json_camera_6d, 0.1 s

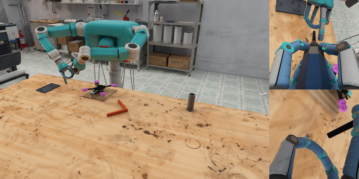R -478 -84 1424, 57 82 1, -53 37 -76, 0, tips 0 -2 111, 83 0 118, 0 3 111, -83 0 118. L -400 -137 1301, -49 36 79, -15 -93 33, 28, tips 0 20 122, 21 0 122, 0 -21 122, -20 0 122. Base. Camera 635, 0 -90 -44
{"right": {"position": [-0.478, -0.084, 1.424], "rotation": [0.629, -0.429, -0.648, -0.531, 0.372, -0.761], "gripper": 0.000, "thumb": [0.000, -0.002, 0.111], "index": [0.083, 0.000, 0.118], "middle": [0.000, 0.003, 0.111], "ring": [-0.083, 0.000, 0.118]}, "left": {"position": [-0.400, -0.137, 1.301], "rotation": [-0.857, -0.043, -0.514, -0.153, -0.930, 0.333], "gripper": 0.028, "thumb": [0.000, 0.020, 0.122], "index": [0.021, 0.000, 0.122], "middle": [0.000, -0.021, 0.122], "ring": [-0.020, 0.000, 0.122]}, "base": [0.000, 0.000, 0.000]}

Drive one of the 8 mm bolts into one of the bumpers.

{"right": {"position": [-0.478, -0.084, 1.424], "rotation": [0.629, -0.429, -0.648, -0.531, 0.371, -0.761], "gripper": 0.000, "thumb": [0.000, 0.008, 0.102], "index": [0.083, 0.000, 0.118], "middle": [0.000, -0.012, 0.097], "ring": [-0.083, 0.000, 0.118]}, "left": {"position": [-0.398, -0.139, 1.299], "rotation": [-0.857, -0.047, -0.514, -0.153, -0.928, 0.340], "gripper": 0.013, "thumb": [-0.001, -0.005, 0.105], "index": [-0.014, 0.002, 0.096], "middle": [-0.003, 0.015, 0.095], "ring": [0.016, 0.002, 0.095]}, "base": [0.000, 0.000, 0.000]}
